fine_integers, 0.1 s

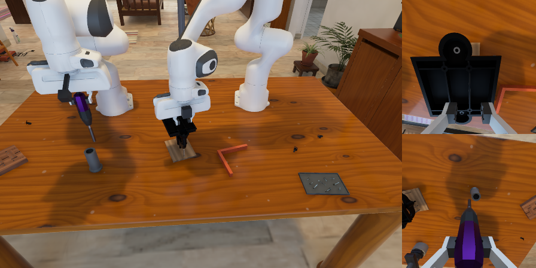R 474 -313 297, 0 0 -100, 11 -99 0, 32. L 397 -5 153, -1 0 -100, -29 96 0, 33. Camera 1118 3 669, -78 6 -63, 7 100 1
47365,-31294,29664,31337,1701,-30,3231,39670,-544,15308,4609,-30985,42,3286

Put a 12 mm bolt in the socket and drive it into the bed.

47073,-27076,32340,31192,3574,-22,2369,41493,3066,16027,4163,-30861,-22,2628
